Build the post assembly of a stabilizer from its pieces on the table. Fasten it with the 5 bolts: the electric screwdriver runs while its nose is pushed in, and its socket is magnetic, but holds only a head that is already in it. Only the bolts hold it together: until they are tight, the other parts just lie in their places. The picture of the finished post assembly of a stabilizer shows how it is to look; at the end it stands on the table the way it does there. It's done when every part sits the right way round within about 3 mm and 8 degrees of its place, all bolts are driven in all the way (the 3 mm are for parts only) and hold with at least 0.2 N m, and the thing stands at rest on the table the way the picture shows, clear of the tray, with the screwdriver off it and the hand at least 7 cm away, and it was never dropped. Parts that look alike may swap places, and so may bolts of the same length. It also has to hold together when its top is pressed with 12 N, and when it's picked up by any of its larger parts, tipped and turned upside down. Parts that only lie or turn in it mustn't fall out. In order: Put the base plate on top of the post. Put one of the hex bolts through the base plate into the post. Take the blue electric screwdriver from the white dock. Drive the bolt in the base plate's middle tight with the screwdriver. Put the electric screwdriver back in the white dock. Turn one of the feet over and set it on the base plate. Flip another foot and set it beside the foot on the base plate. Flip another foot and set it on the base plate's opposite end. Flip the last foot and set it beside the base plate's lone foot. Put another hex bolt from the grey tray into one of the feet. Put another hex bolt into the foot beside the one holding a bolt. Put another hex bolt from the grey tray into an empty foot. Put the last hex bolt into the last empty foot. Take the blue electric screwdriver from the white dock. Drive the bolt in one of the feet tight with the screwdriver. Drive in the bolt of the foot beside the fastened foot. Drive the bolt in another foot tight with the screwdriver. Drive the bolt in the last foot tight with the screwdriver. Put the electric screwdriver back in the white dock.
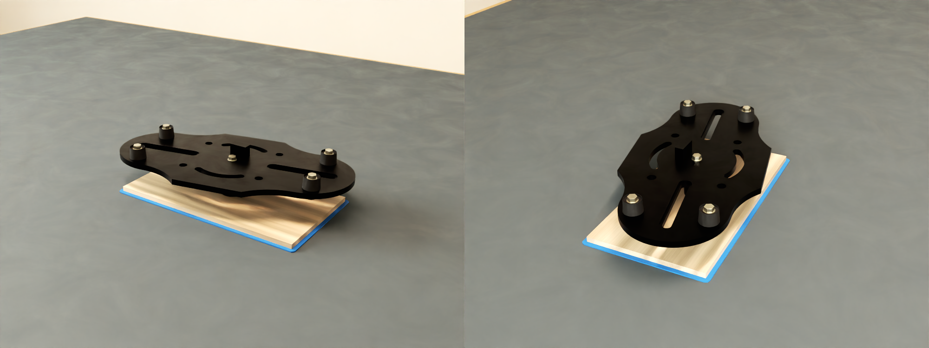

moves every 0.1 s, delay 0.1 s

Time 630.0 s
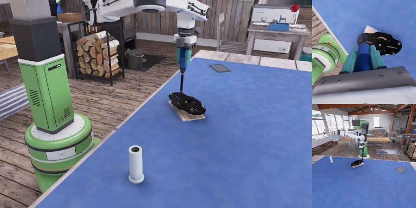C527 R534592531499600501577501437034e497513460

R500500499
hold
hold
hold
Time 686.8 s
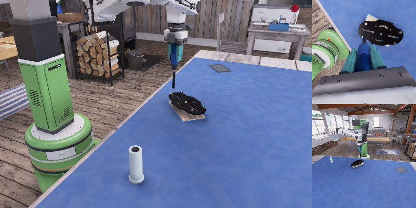C527 R522586524500600500577500437034e485508454

R494504497
R498501499
hold
hold
hold
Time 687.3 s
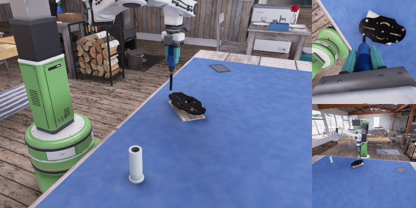C527 R520587523500600500577500437034e483508452

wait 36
R500501501
R501503503
R501504503
R501504503
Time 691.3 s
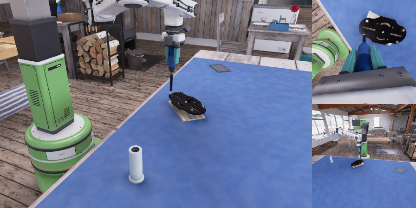C527 R520589524500600500577500437034e484509453

R500504502
R500503501
hold
hold
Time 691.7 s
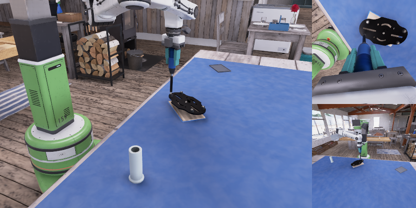C527 R520590524500600500577500437034e485510453

hold
R500499500
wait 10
R499500500
hold
R500500500
R500500500
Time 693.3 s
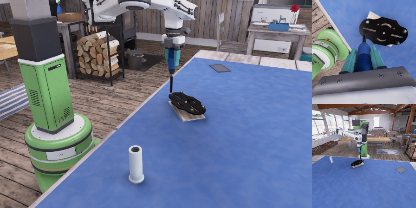C527 R520591524500600500577500437034e485510453

hold
R500500500
hold
R501500499
hold
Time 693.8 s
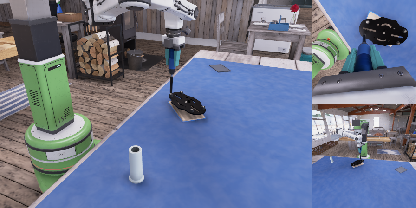C527 R520591524500600500577500437034e485511453

R501500499
hold
hold
hold
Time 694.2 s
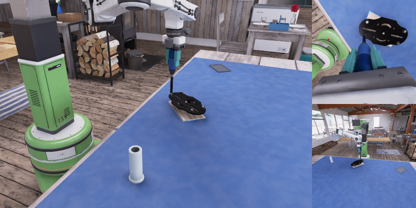C527 R521591524500600500577500437034e485511453

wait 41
R500501500
R500502500
hold
R500502500
hold
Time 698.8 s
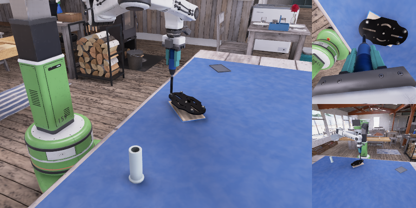C527 R521591524500600500577500437034e485511453

R500502500
hold
R500502500
R500503500
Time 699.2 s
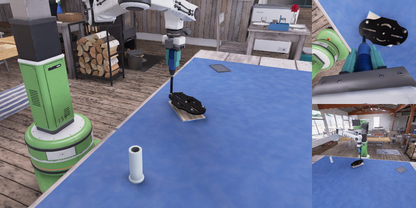C527 R521592524500600500577500437034e485511453

hold
hold
hold
hold
